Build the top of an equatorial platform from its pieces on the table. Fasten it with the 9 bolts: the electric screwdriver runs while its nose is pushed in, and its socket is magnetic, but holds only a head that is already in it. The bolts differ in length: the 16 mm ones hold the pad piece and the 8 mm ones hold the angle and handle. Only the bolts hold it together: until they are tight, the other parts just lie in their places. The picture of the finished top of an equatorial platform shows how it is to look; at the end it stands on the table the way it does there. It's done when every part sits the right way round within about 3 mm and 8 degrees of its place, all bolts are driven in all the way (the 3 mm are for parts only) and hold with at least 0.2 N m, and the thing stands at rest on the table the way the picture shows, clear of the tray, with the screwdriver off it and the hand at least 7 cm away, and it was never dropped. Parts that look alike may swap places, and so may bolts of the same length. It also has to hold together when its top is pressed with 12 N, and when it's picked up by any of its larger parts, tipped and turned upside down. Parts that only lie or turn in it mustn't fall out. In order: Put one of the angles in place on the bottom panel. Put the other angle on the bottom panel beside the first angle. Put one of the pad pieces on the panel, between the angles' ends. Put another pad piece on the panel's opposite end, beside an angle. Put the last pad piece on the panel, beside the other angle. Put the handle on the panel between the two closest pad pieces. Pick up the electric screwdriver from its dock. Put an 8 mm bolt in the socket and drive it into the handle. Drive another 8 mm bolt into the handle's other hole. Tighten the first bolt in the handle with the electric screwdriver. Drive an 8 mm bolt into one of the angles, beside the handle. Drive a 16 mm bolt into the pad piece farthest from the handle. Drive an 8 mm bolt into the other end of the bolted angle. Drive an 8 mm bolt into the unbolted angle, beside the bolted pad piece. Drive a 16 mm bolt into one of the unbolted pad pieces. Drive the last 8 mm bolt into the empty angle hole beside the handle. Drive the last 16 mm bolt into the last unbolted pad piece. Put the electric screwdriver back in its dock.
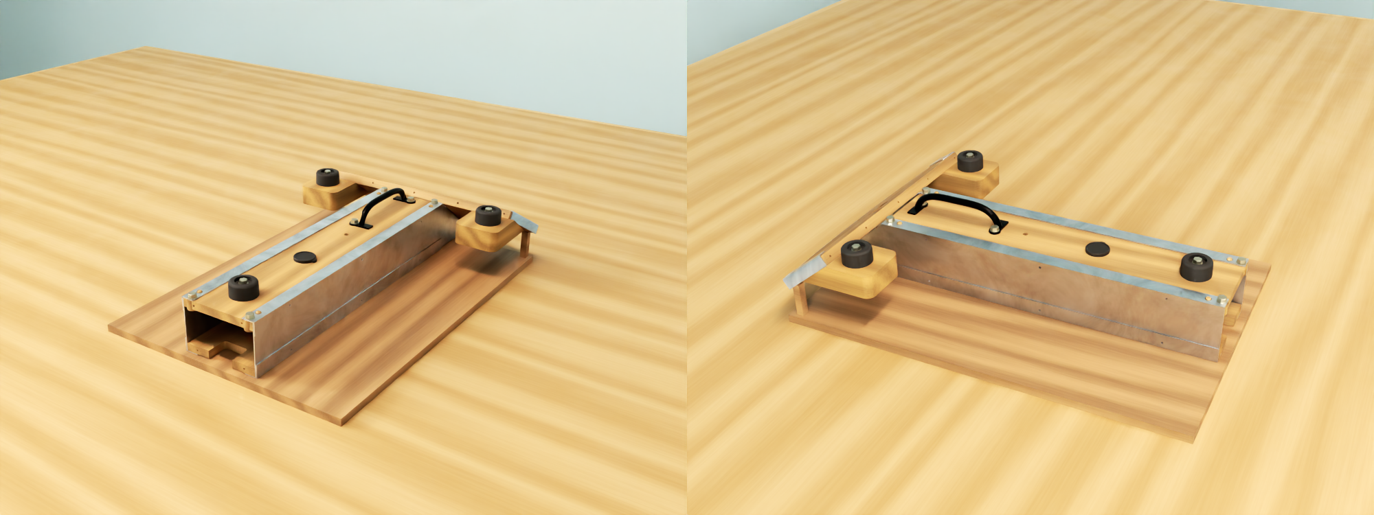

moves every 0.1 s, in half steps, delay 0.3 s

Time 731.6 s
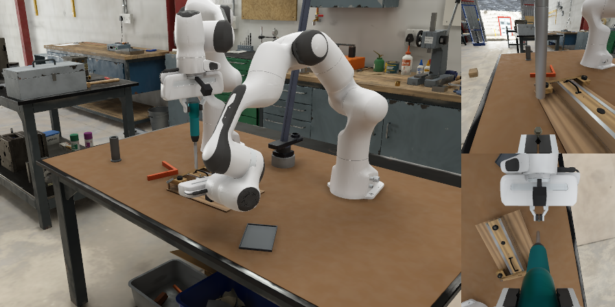C519 R468583592502600497413501450034e474520714 L472639587451515586587500550002e546540601

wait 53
L499500502500500500509
L495498509500502500500
L492496516499502502500
L487494525499502502500
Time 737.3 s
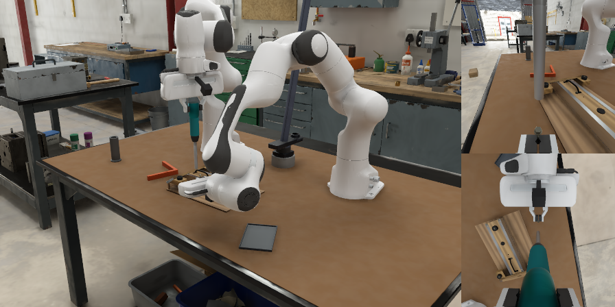C519 R468583592502600497413501450034e474520714 L471639587451515586587499550002e546540601

L485492527499502502500
L488492521499502502500
L493492512499502502500
L498494506500502500509
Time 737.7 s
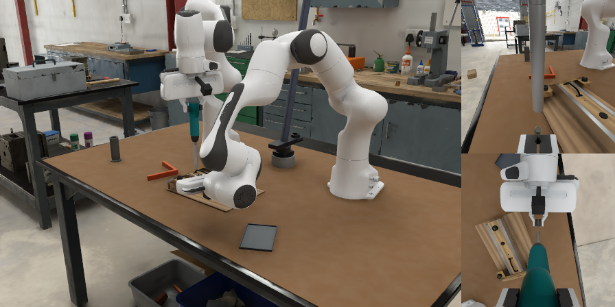C519 R468583592502600497413501450034e474520714 L469638591452515587587500548003e546540603

hold
hold
hold
hold
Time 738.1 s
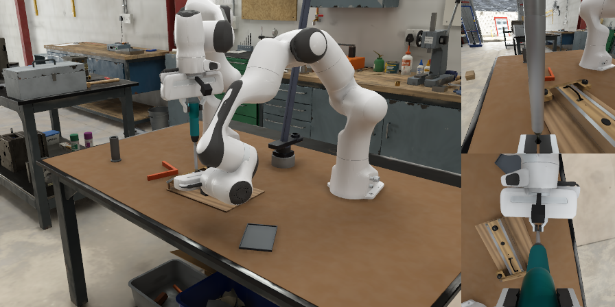C519 R468583593502600497413501450034e474520714 L468636593453515587588501547003e546538604

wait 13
L499500502502502501500
L499498502504504501500
L499496502
L500494500
L499494502
L500494500
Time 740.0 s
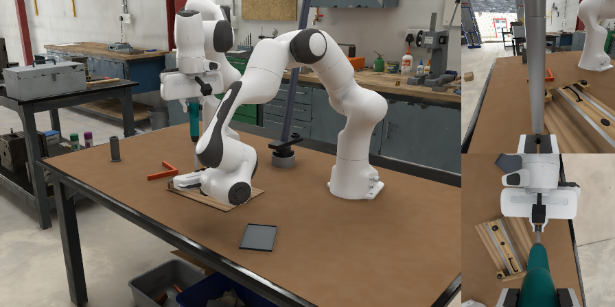C519 R468583592502600497413501450034e474520714 L468636593455513588589501546003e546539603

L500492500
L500492500
hold
L499496502503500503500
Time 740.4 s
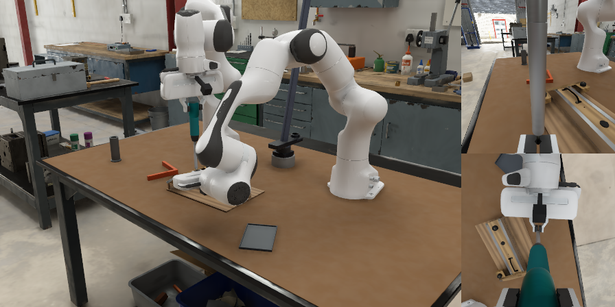C519 R468583592502600497413501450034e474520714 L468635593455513588589500546003e547539604

L500498500507498504500
L500498500513498506500
L500498500515498507500e491518490
L500496500515498507500
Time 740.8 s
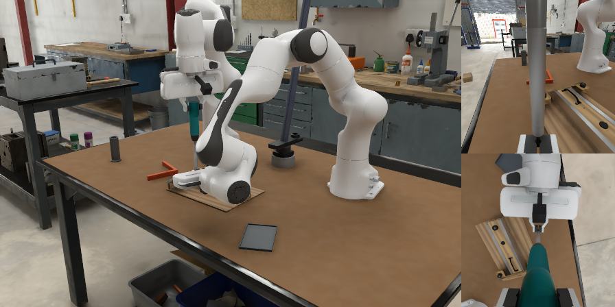C519 R468583593502600497413500450034e474520714 L468635593455513588589501546003e547539604

hold
hold
hold
hold
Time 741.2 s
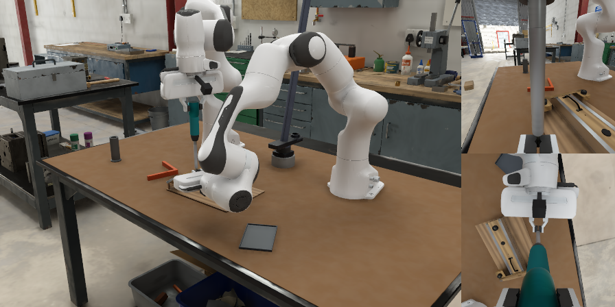C519 R468583592502600497413501450034e474520714 L468635593453501588588500547003e545542601

hold
hold
hold
hold
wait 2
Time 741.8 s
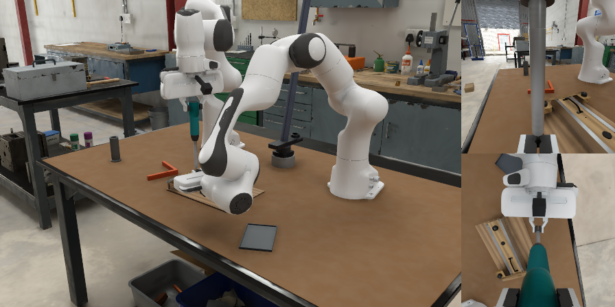C519 R468583592502600497413500450034e474520714 L468634593453501588588500547003e545542601

L500498500502500501490
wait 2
L500496500
L500494500
L500490500
L500490500
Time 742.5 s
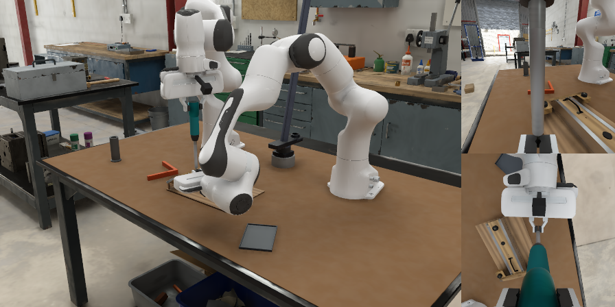C519 R468583592502600497413500450034e474520714 L468634593453501588588500547002e545542601

L500490500
hold
hold
hold
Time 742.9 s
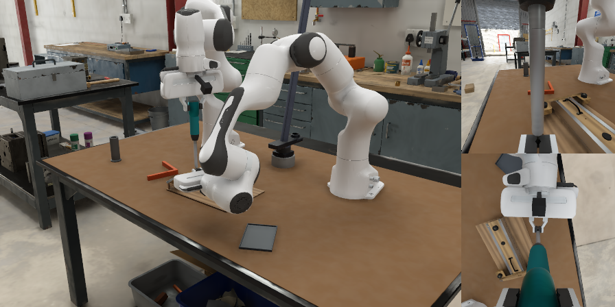C519 R468582592502600497413501450034e474520714 L468633593453501588588500547002e546541601

L500500500
L500506500
L500506500
hold
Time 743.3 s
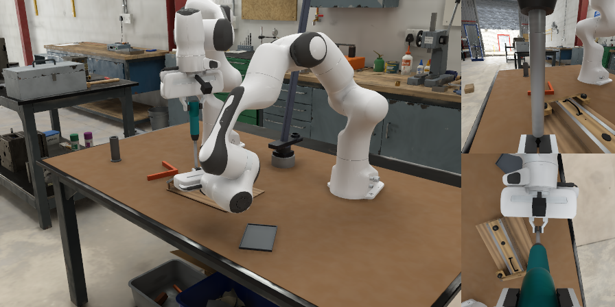C519 R468582592502600497413501450034e474520714 L468633593453501588588500547002e546541601

L500500500
hold
hold
hold
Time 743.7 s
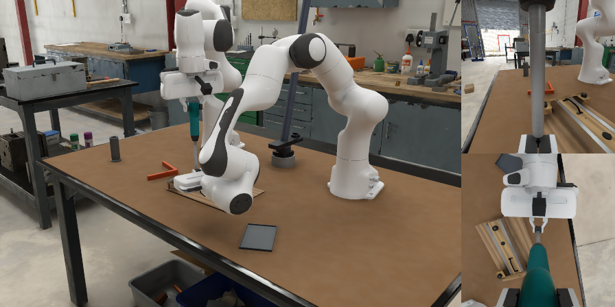C519 R468583592502600497413500450034e474520714 L468634593453500588588500547001e545542601

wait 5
L500500500500500500514
L500500500500500500508
L501502498
L502502494
L507504482
L516506469
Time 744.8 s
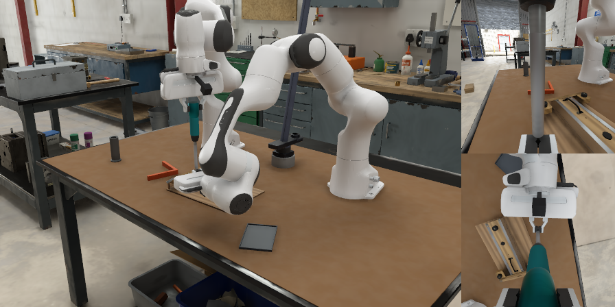C519 R468583592502600497413500450034e474520714 L468634594453501588588500547004e545542601

L524508455
L528508451
L523506457
L515504476
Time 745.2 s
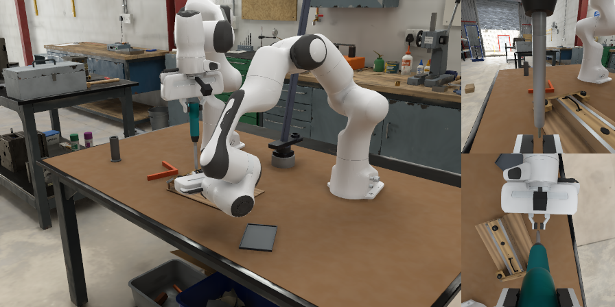C519 R468584593502600497413501450034e474520714 L469635590453500588588500547009e545543599

L506500492
hold
hold
hold
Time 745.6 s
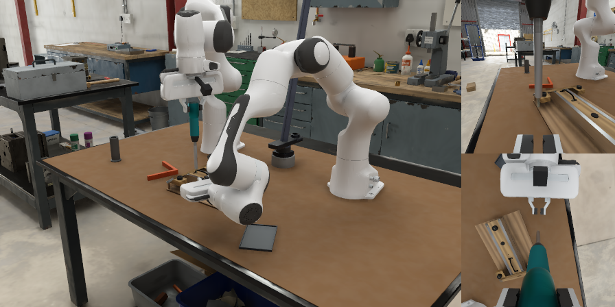C519 R468583593502600497413501450034e474520714 L474636582453500588588500547009e546545595

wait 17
R499500504
R497500510
R489502522
R481506542
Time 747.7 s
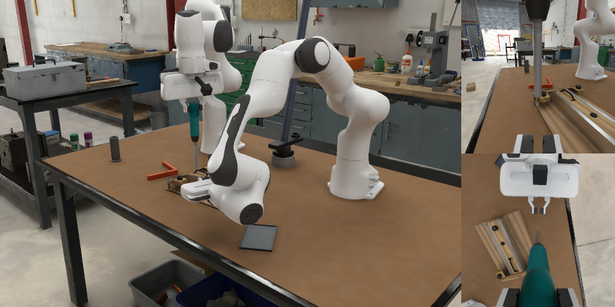C519 R468583592502600497413501450034e474520714 L474636581453500588588500547009e546545595

R474512562
R469514578
R464516590
R463518594
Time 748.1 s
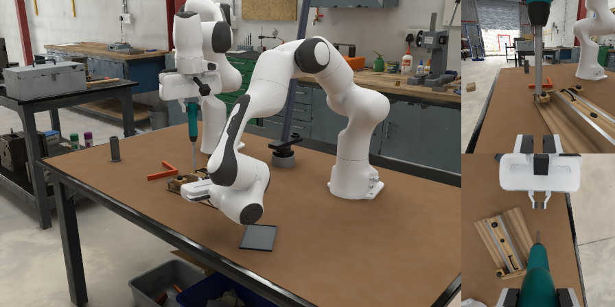C519 R466585597502600497413500450034e474517718 L474636582453500588588500547009e546545595

R462520596
R459518596
R463518589
R470520574
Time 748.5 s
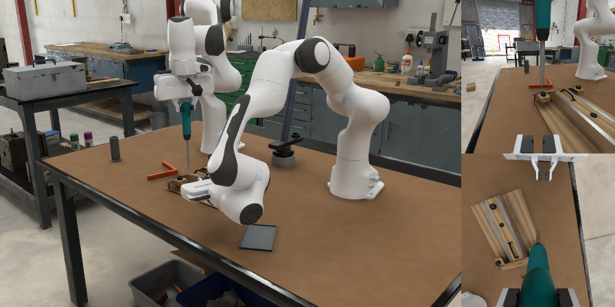C519 R459589615502600496413500450034e475511733 L474636581453500588588500547009e546545595

R478526555
R483532533
R491534514
R497534503
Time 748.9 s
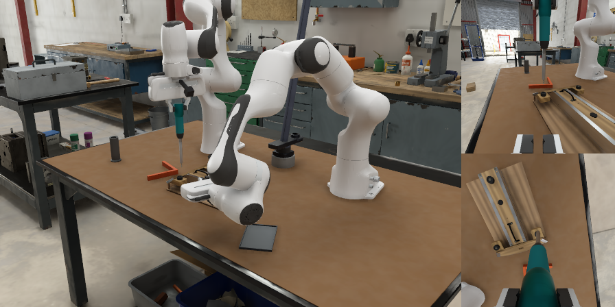C519 R451594635502600496413500450034e477507749 L474636581453500588588500547009e546545595

R500526500
R500518497
R500508497
hold
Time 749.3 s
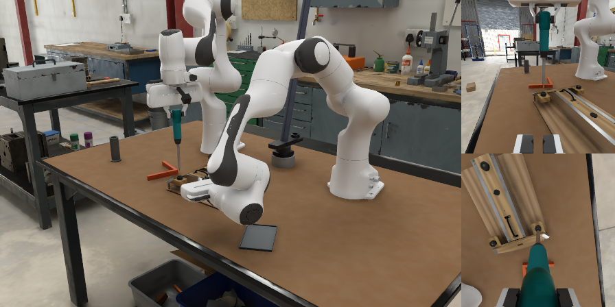C519 R449600638502600497413501450034e476507748 L474636582453500588588500547009e546545595

hold
hold
hold
hold
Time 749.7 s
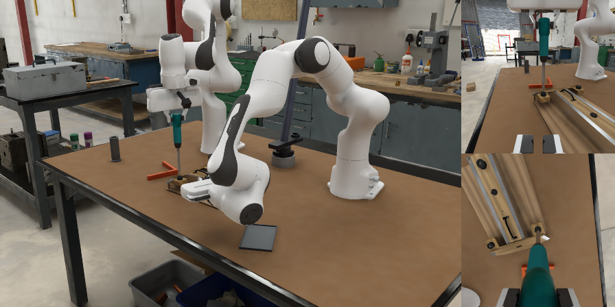C519 R449603638502600497413500450034e476507747 L474636581453500588588500547009e546545595

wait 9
R502500501
hold
R502502501
R499502502
R499502502
hold
hold
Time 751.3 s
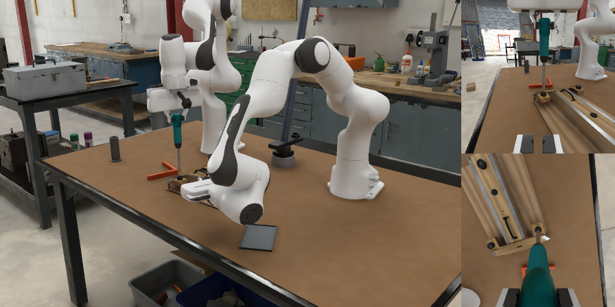C519 R449604638502600497413500450034e476507747 L474636581453500588588500547009e546545595

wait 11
R501498498
R501500498
R503502500
R502504501
R500502500
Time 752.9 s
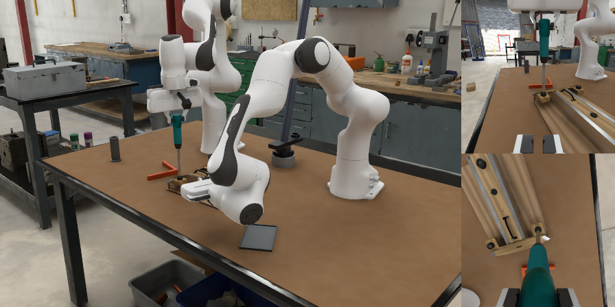C519 R449604638502600497413500450034e476507747 L474636581453500588588500547009e546545595

R497502500
hold
R500502500
hold
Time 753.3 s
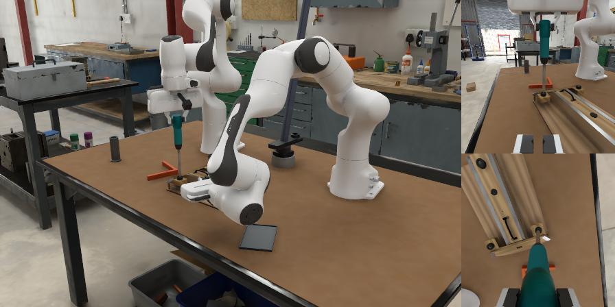C519 R449605638502600497413501450034e476507746 L474636581453500588588500547009e546545595

hold
hold
hold
hold
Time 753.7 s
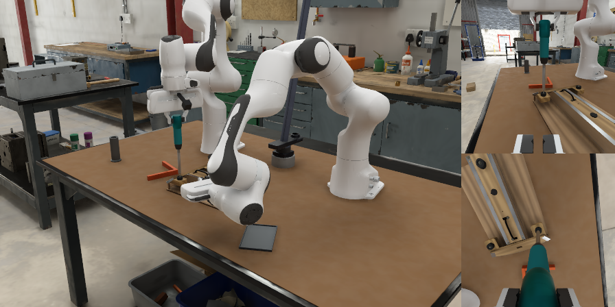C519 R449605638502600497413501450034e476507746 L474636581453500588588500547009e546545595

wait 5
R499500502
R499498502
R500496500
R498496499
hold
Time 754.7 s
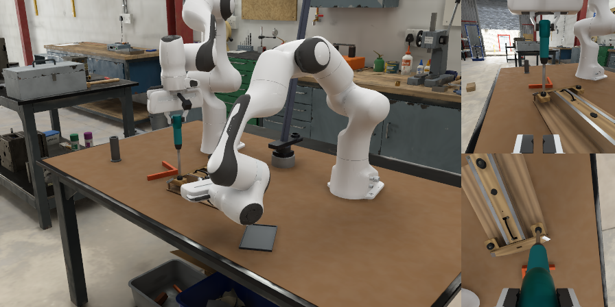C519 R449605638503600497413501450034e476507746 L474636581453500588588500547009e546545595

R500500500
R500502500
R501504498
hold
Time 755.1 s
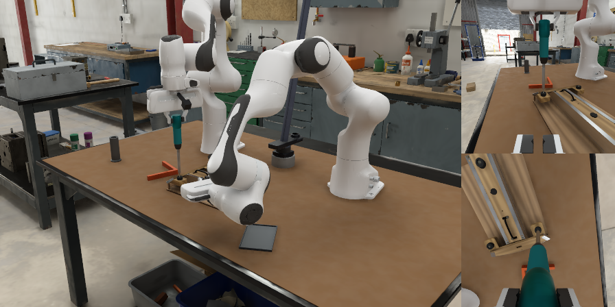C519 R449604638502600497413501450034e476507746 L474636582453500588588500547009e546545595

R500500500
hold
hold
hold
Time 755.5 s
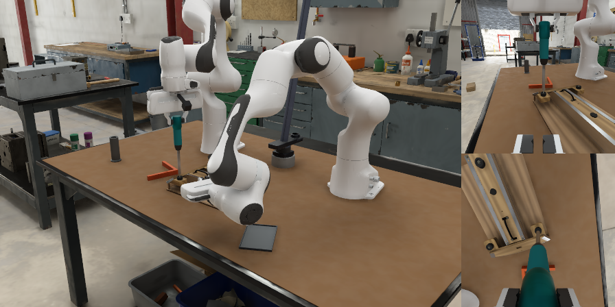C519 R449605638502600497413501450034e476507746 L474636581453500588588500547009e546545595

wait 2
R498502499
R498504499
R497506500
R497504500
hold
R500502500
hold
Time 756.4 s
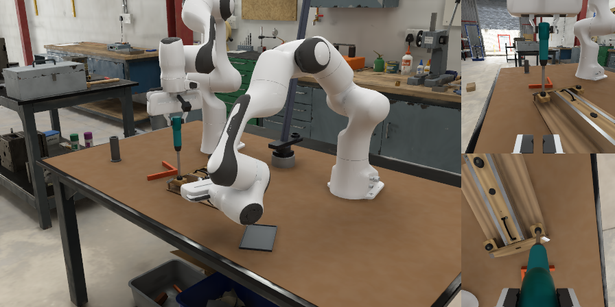C519 R448607638502600497413501450034e475508745 L474636582453500588588500547009e546545595

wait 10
R500500500
hold
R501498498
hold
R502498501
hold
R502500501
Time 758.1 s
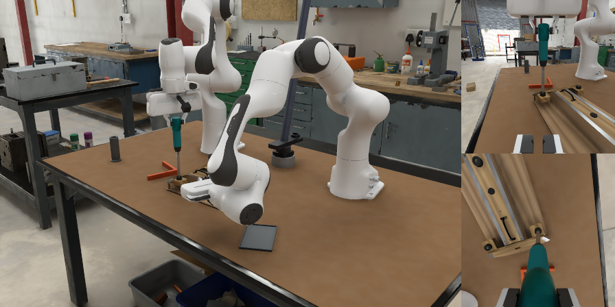C519 R448607638502600497413500450034e475508745 L474636581453500588588500547009e546545595

hold
hold
hold
hold
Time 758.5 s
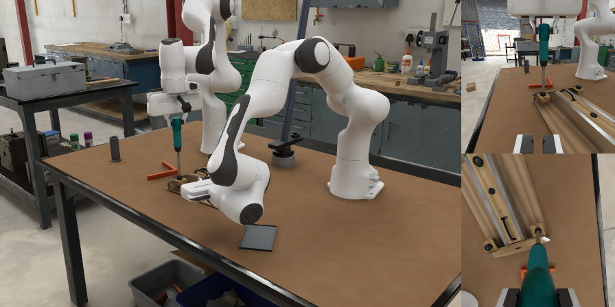C519 R449607638502600497413500450034e476508745 L474636581453500588588500547009e546545595

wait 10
R500502500
R502504501
R502508501
R502512501
R500512500501500498500
hold
hold
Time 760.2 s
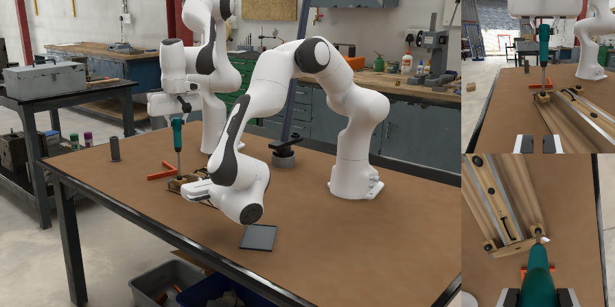C519 R449608638502600497413500450034e475508745 L474636581453500588588500547009e546545595

hold
hold
hold
R500510503
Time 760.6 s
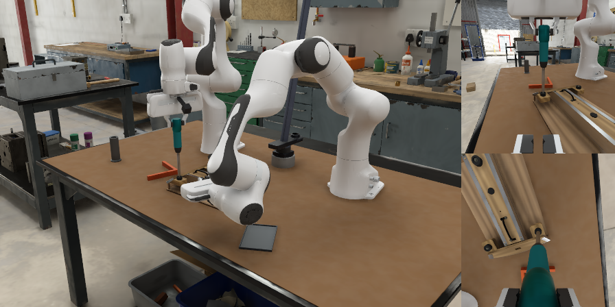C519 R449608638502600497413500450034e475508745 L474636581453500588588500547009e546545595

hold
hold
hold
R500504500
